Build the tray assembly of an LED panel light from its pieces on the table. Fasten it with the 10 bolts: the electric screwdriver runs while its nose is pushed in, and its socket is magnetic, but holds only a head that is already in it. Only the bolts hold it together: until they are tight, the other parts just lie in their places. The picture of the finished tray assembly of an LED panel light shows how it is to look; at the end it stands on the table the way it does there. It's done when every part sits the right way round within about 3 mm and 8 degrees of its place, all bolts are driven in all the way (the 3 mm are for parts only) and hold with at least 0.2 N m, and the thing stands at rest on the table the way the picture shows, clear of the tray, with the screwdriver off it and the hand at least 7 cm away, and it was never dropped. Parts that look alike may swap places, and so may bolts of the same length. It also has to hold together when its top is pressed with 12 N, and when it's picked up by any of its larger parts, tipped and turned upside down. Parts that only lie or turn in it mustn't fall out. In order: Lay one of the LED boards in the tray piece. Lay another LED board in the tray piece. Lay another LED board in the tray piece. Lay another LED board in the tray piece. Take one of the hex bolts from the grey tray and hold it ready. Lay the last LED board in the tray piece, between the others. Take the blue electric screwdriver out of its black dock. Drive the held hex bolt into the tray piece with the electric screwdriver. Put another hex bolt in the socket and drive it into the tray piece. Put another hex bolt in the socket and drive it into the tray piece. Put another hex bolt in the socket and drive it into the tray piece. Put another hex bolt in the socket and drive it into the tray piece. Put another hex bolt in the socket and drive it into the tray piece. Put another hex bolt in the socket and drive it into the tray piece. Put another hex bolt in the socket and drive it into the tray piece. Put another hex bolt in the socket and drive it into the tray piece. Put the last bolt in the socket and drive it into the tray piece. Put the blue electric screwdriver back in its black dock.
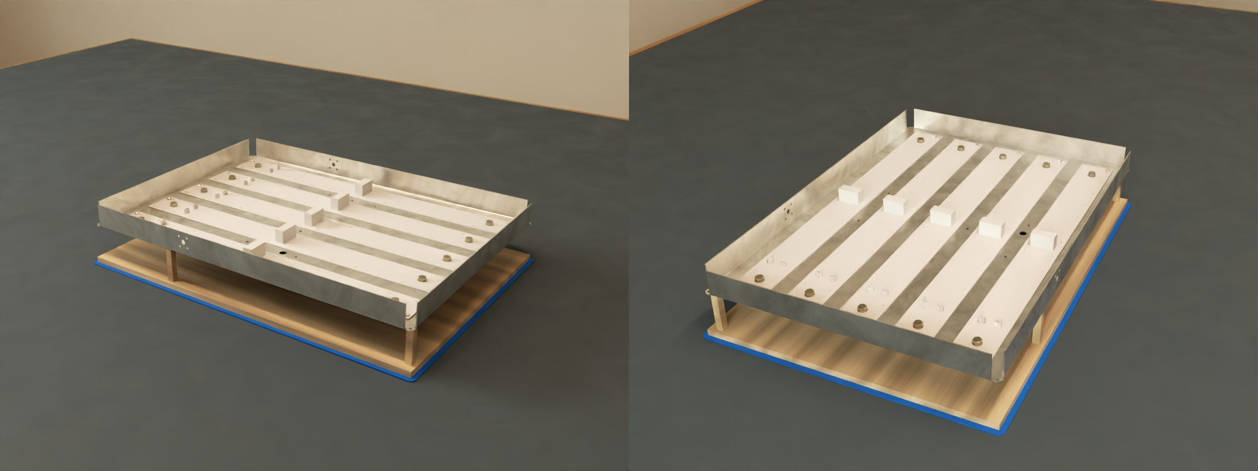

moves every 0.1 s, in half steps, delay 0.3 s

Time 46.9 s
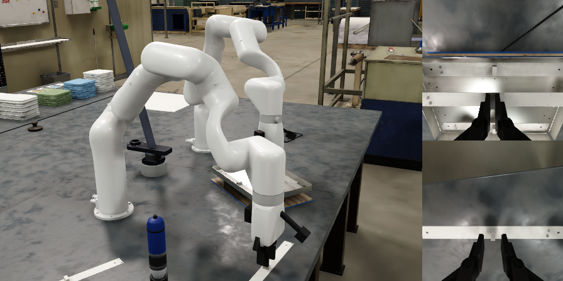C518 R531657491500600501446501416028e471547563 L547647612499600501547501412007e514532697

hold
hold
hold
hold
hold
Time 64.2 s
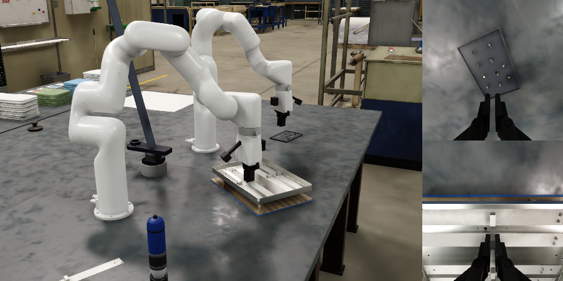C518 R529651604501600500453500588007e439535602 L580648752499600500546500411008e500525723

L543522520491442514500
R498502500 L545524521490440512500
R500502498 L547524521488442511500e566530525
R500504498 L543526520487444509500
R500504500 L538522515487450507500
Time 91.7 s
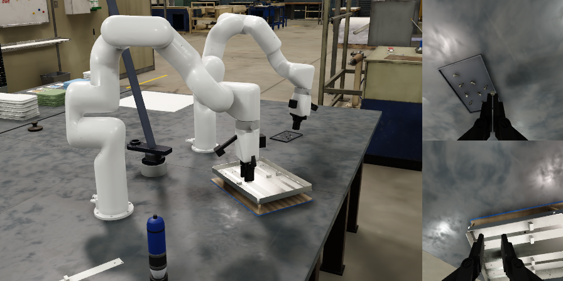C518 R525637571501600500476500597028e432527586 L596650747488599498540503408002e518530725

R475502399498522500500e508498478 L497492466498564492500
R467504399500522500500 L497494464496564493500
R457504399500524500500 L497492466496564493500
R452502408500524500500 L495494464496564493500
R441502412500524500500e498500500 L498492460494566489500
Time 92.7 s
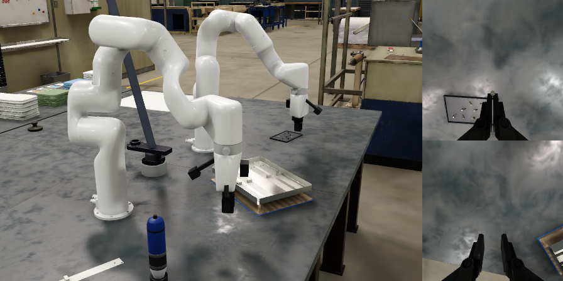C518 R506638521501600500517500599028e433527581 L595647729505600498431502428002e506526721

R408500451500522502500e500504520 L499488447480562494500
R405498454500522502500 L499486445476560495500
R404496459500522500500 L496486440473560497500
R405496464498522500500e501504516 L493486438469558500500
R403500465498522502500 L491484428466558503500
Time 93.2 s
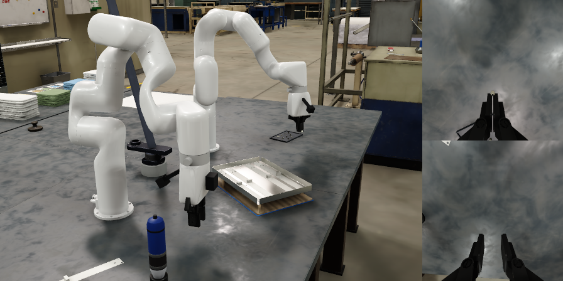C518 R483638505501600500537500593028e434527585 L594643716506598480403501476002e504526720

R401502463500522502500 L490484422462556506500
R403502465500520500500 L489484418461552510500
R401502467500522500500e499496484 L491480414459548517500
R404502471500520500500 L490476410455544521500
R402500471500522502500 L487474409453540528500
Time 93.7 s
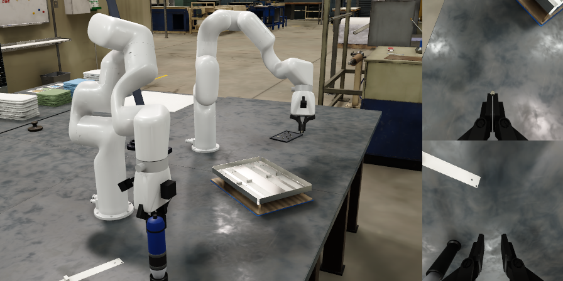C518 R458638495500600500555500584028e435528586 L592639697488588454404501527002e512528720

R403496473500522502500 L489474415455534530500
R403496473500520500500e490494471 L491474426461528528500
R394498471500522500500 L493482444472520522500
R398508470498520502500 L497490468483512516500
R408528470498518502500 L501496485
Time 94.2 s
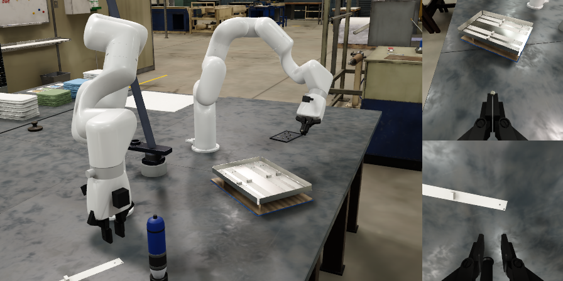C518 R432637487500600500570500572028e433527579 L590633674454560435419501559001e532538722

R428554478500514500500
R461568488
R485568497
R502554502498500502500
R506532499
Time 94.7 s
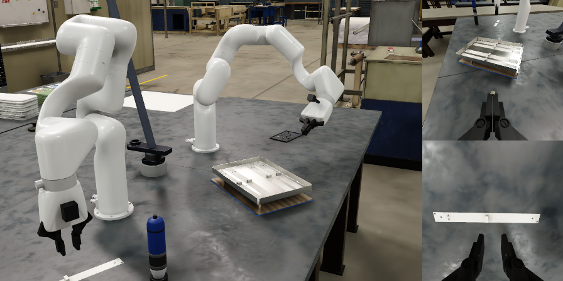C518 R409645480501600500580499560028e423525564 L589630668443549433424501565001e537542722

R506514499
hold
hold
hold
hold
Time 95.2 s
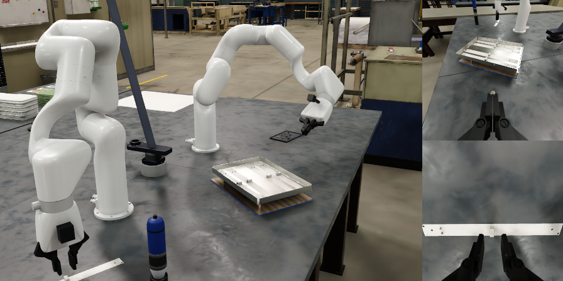C518 R409654480500600500580500559028e417525558 L589631668443549433424500565001e537542722

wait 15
R500506500
R500516498
R500524498
R501528496
R499526496
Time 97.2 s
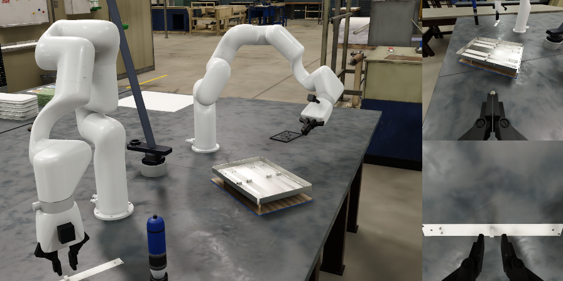C518 R409656480500600500580500560028e416526557 L589631668443549433424500565001e537542722

R500524500
R500514500e496504489
hold
hold
R498500500500500500472
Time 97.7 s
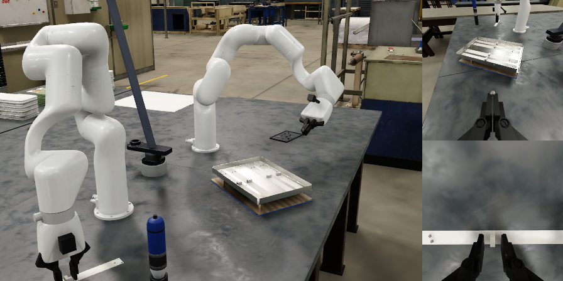C518 R409662479500600500580500560028e410527551 L589631668444549433424500565001e537542722

hold
hold
hold
hold
hold
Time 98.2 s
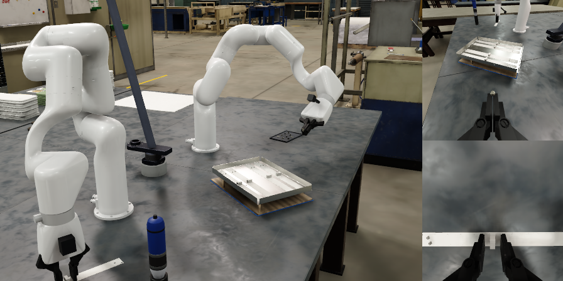C518 R409662479500600500580500560017e410527551 L589631668444549433424500565001e537542722

hold
hold
hold
hold
hold
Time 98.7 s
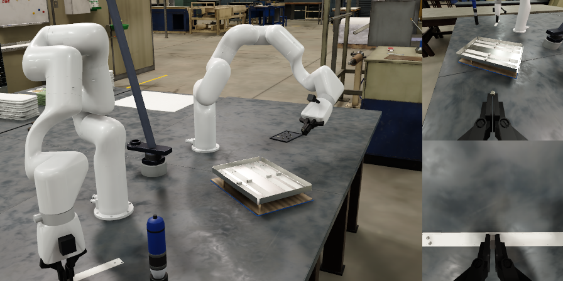C518 R409662479500600500580500560007e410527551 L589631668443549433424500565001e537542722

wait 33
R500496500
R500484500
R500468500
R498444500500498500500
R500420502500496500500
R500402502500496500500
R500394502502496500500e566500574
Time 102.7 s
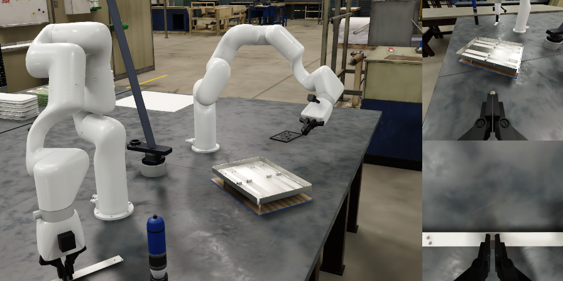C518 R409657479500600499580500560007e416526557 L589631668444549433424500565001e537542722

R500390498502496500500
R499386494502496500500
R500388498502496500500e529508543 L500500500
R500386500502496500500
R502388500
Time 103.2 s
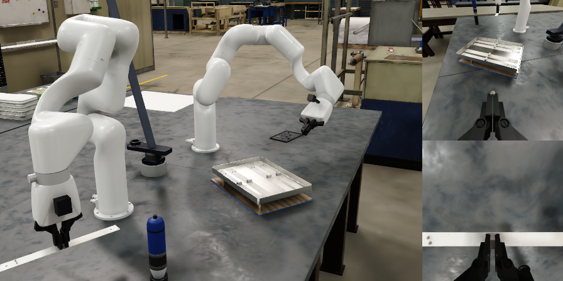C518 R408632479500600498578501562007e433526575 L589631668444549433424500565001e537542722

R504390501502494500500e510506518
R508388509502488500500
R517394521502476500500e506506527
R534412538502460500500
R550438553502446500500
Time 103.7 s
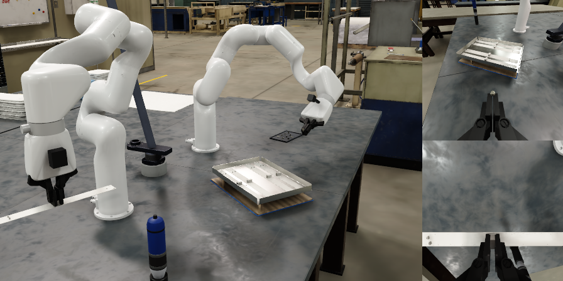C518 R409603480500600499575501566007e438528583 L589631668443549433424500565001e537542722

R562466563502436500500e509524565
R565490568502434500500
R565506566502434500500e492528569
R566506564502432500500
R565512568502432500500e475530568
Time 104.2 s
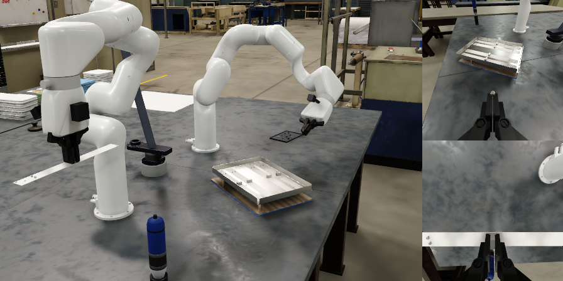C518 R421586492500600499540501592007e441534599 L589631668443548433424500565001e537542722

R568514572502432500500
R570514571502434500500e462536565
R572512571502434500500
R569508567500434500500e448530547
R569510569500432500500
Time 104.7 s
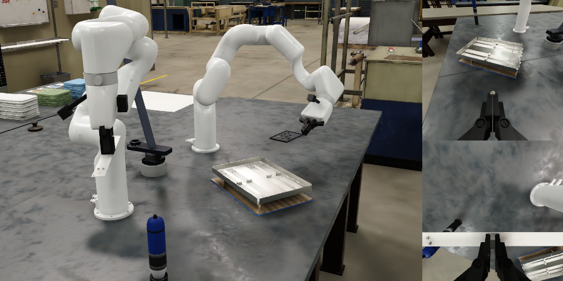C518 R438589510500600500480500598007e435543617 L589631668443549433424500565001e537542722

R567512566502434500500e439520529
R569514566502432500500
R570512563502434498500e441508510
R573510565502434498500
R570510561500434500500e445496493
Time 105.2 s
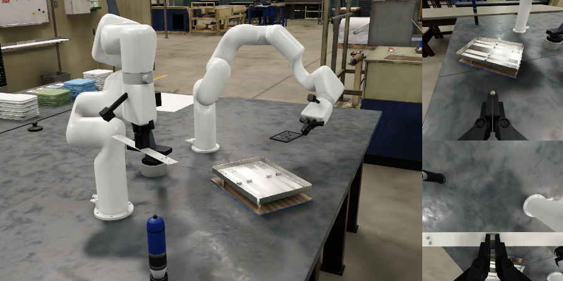C518 R456592528500600500428500569007e420550626 L589631668443549433424500565001e537542722

R572510563500432500500
R569512567502432500500
R565512568502436498500e457488480
R569510567500434498500
R571510565500432498500
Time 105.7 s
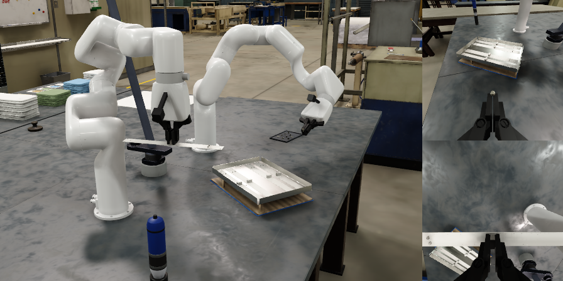C518 R474595545500600500401500516007e407549625 L589631668443549433424500565001e537542722

R570510563502432500500e486468462
R570510561502434500500
R570512561500436500500e503464456
R571512565500434498500
R569512566500432498500
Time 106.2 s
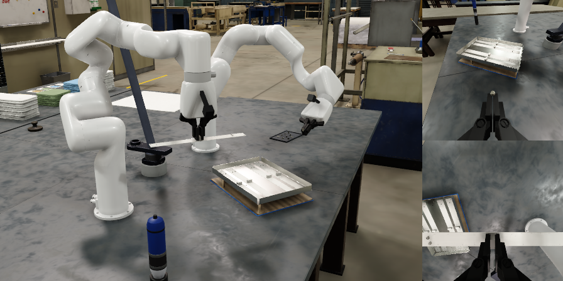C518 R492598562499600501410500456007e402542616 L589631668443549433424500565001e537542722

R569512567502432498500e524466450
R569514567502434500500
R567514568500434500500
R567514568500434498500e547470441
R569516567500434498500
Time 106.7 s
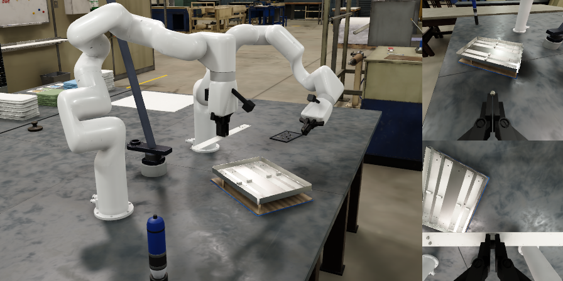C518 R509601579499600501451500413007e408533604 L589631668444549433424500565001e537542722

R568518564500436498500
R565524560500440500500e581480389
R560534553502446500500e604492332
R554542546501454496500
R546568544500458498500
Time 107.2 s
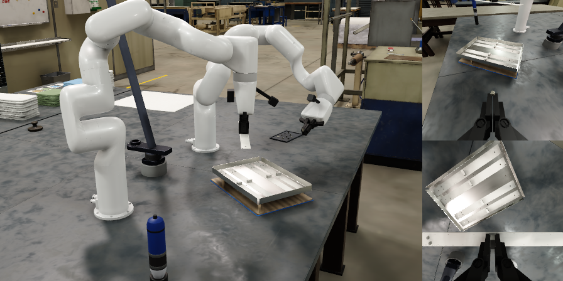C518 R527605596498600500509500400007e426526583 L589631668444549433424500565001e537542722

R537586539500466498500
R521602522500480498500
R509608514
R499610504500498498500
R494606499e545538470
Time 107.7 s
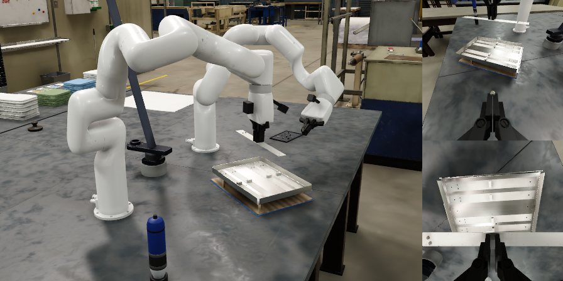C518 R539621608498600501545501411007e452534555 L589631668444549433424500565001e537542722

R493588495
R496566493
R499544496
R496532493e514516487
R500514498
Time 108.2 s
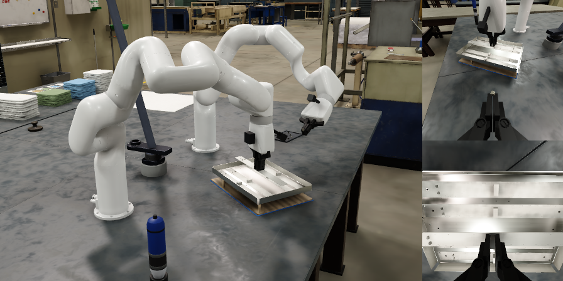C518 R539646610499600501547501412007e463543550 L589631668444549433424500565001e537542722

hold
hold
hold
hold
hold
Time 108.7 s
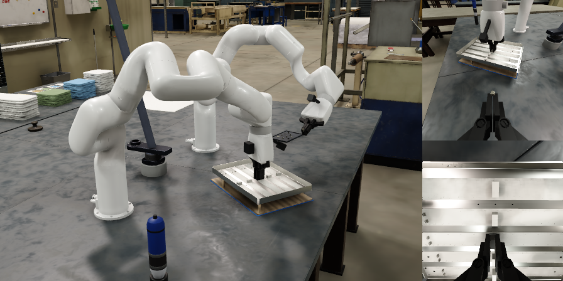C518 R539652609499600500547501412007e464545549 L589631668443549433424500565001e537542722

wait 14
R499502496
R499504494
hold
R500504498
hold
R500502498
hold
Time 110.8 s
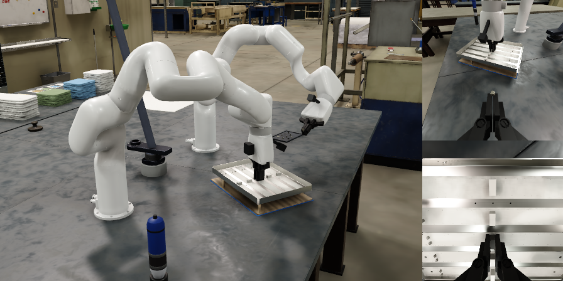C518 R538653608499600500547500412007e464545548 L589631668443549433424500565001e537542722

R500502498
hold
R500504498
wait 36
R500504498500500500517
hold
hold
hold
hold
hold
R500496500500502500500
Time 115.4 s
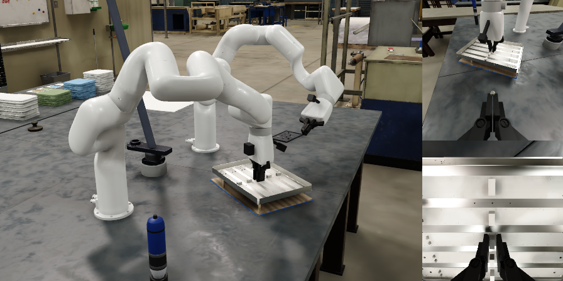C518 R538653608499600500547501412022e464545548 L589631668444549433424500565001e537542722

R500486500
R497464496500506500500
R494440491500510500500
R487432466500514500500
R475440436500516500500
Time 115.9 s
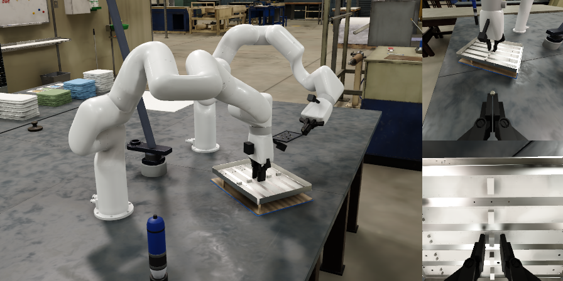C518 R538650607499600500545501411024e463544548 L589631668443549433424500565001e537542722

R463456412500518500538
R458468406500518502500 L500500500
R456472407500518502500
R454472407500518502500
R451474410500518502500
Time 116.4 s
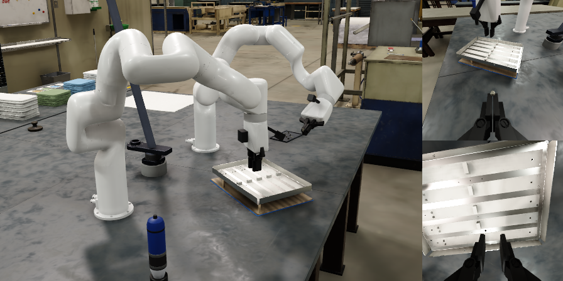C518 R531636591501600500532500405024e444533547 L589631668443548433424500565001e537542722

R450478404498520502500
R449478402501520504500e427512452
R454472403500522502500
R457468399500526502500e428520458
R458468405498528502500
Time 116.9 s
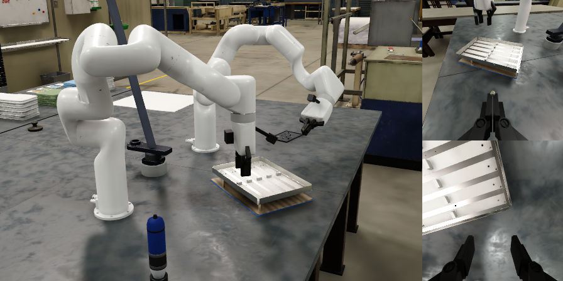C518 R519629567500600500515500401062e423531540 L589631668443548433424500565001e537542722

R457470399498534502500e435518481
R456474403500536502500
R455474399500544502500
R459474408498546502500e453508510
R461472408498548502500
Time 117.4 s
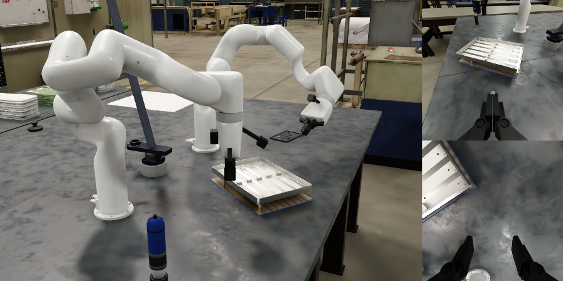C518 R508622541500600501487501401062e404536533 L589631668443548433424500565001e537542722

R458474405500552500500
R456476407500556500500e471500520
R456474405500562500500
R461472410500562502500e490492522
R461472410498564502500
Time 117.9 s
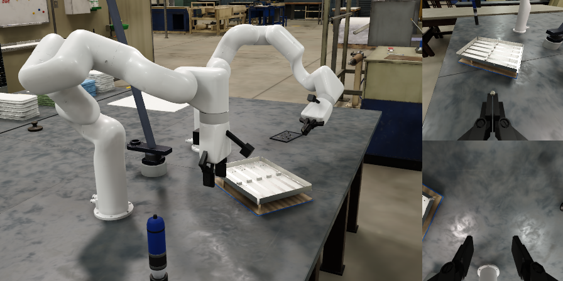C518 R497615517500600501445501417062e393537537 L589631668444549433424500565001e537542722

R460476412498566502500
R461478418500566500500e508488521
R464478422500564500500
R465476421500566500500
R469476429500564500500e528484515
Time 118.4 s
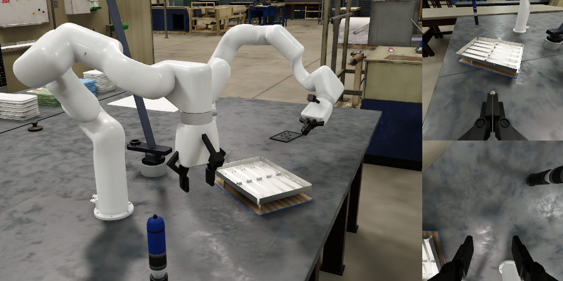C518 R487609495500600501408500460062e393534543 L589631668444549433424500565001e537542722

R466478425498566500500
R465478428498566500500
R467476429500564500500e540488508
R462476424500566500500
R464480426500564500500e539496490
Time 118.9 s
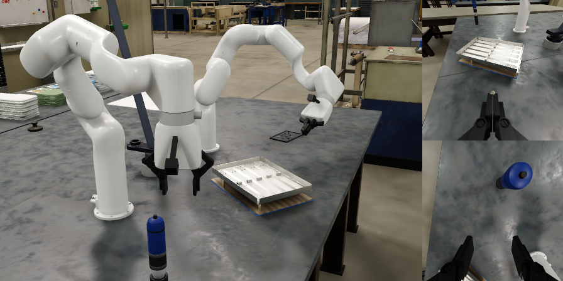C518 R479603475500600500402500519062e401530548 L589631668444549433424500565001e537542722

R469486431498558500500
R469502439500550500500
R481514459500534500500
R490524482498516500500
R499520496
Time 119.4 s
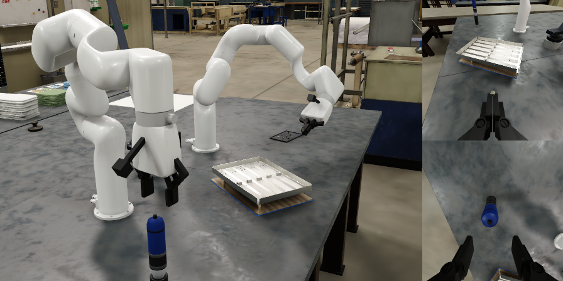C518 R470599457501600501426500568062e409530544 L589631668443549433424500565001e537542722

hold
R498504498500500500500
hold
hold
hold
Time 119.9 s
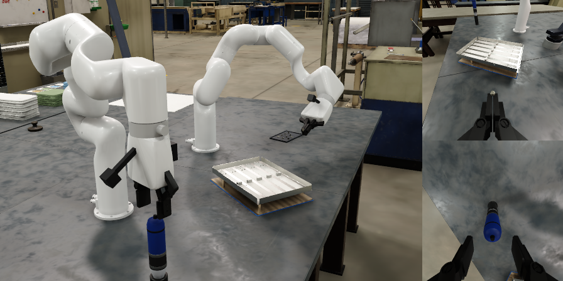C518 R468602454500600500432500573062e408531542 L589631668443549433424500565001e537542722

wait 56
R500502500
R500510502
R500524502
R502538500
R502546498
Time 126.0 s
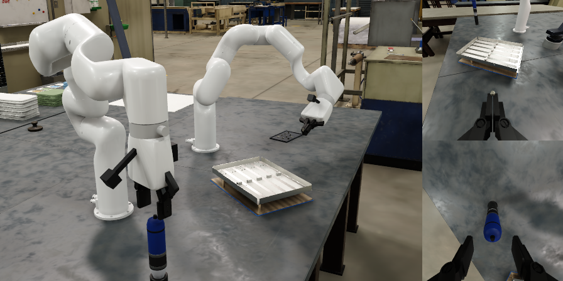C518 R469603454500600500431500573062e408531542 L589631668443549433424500565001e537542722

R500552500
R498552500500500500492
R498546502
R500534502
R502524502
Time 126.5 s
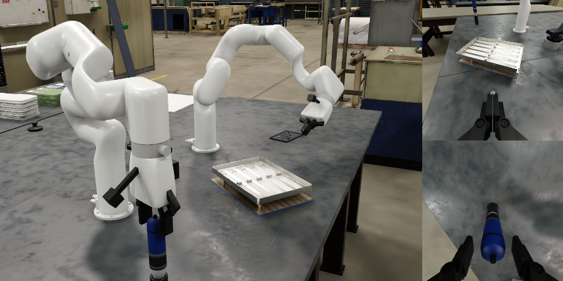C518 R468615454500600501432500573062e406533538 L589631668443549433424500565001e537542722

R502516498
hold
hold
R500498500
R500500500498500500460
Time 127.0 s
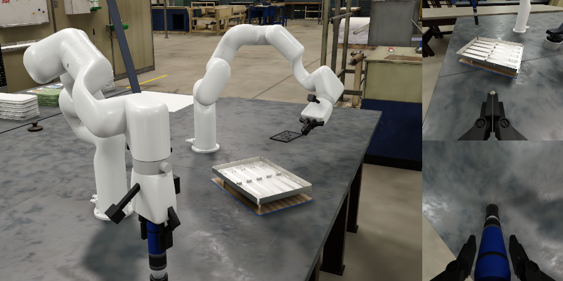C518 R469621455500600501432500573054e406534536 L589631668443549433424500565001e537542722

R500500500500500500460
R500500500500500500460
R500500500500500500460
R500500500500500500460
hold
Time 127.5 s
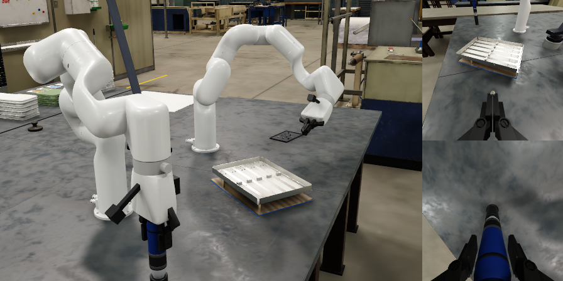C518 R469621455500600500432500573041e406534537 L589631668443549433424500565001e537542722

hold
hold
hold
hold
hold
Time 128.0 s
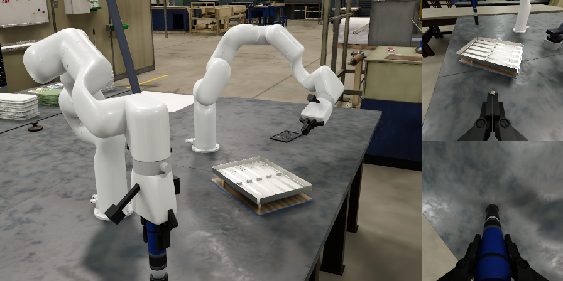C518 R469621454500600500432500573038e406534537 L589631668444549433424500565001e537542722

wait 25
R500498500 L500500498
R500488502 L494500491
R502476502 L484500483
R502460500 L471498467
R502444498 L458498454
R500426500500498500500 L444500436
R503410504500496500500 L436504429500500500500
R503398505500494500500 L431504424
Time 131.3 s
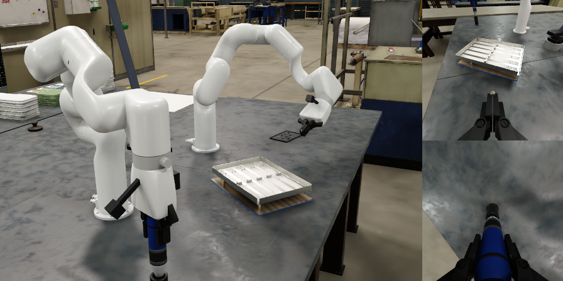C518 R469616455500600500431500573038e406533539 L585630663443548433424500565001e534539720

R507394513500492500500 L431502422
R528414537500478500500 L431498420
R550448565500464502500 L438496425
R562474583500456502500 L441496432
R561484590500454500500 L447498439
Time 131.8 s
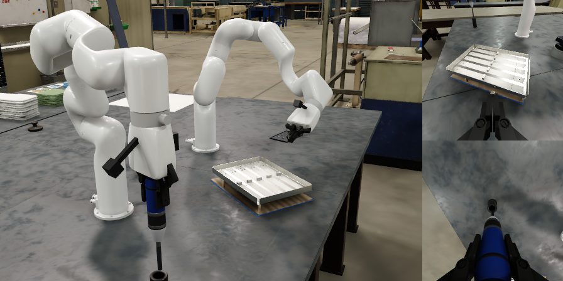C518 R470592457501600500428501569038e410529546 L568631644443548434424500565001e526534715

R560492592502454500500e469502508 L463500457
R561492590502456500500 L479500476
R565492587502454500500 L492500491
R571492587500454500500
R569492586500454500500e503502493
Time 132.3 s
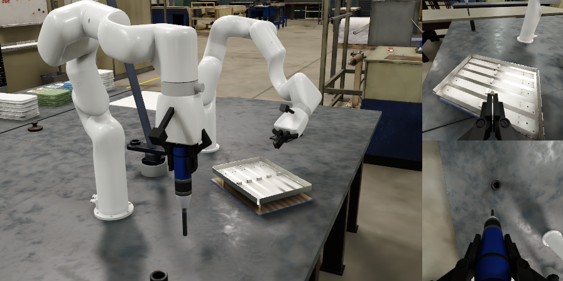C518 R485587479500600500406500535038e407528551 L556630629443548433424500565001e521532711

R565492589500454500500
R561490588502452500500
R561490590502454500500 L500500500
R561490590500454500500e523498501
R562492591500454500500
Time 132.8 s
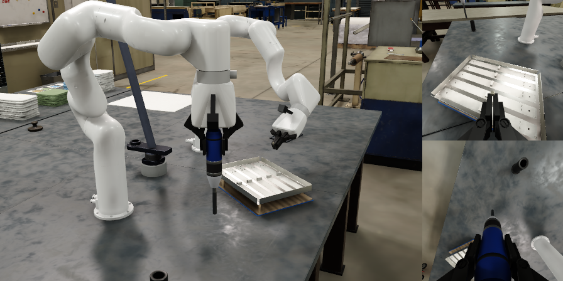C518 R502586502500600500400500494038e409528551 L555631628443548433424500565001e520532711

R561492598500452500500
R555492599500454498500
R551490600500452498500e527496513
R548492596500454500500
R546494595500454500500
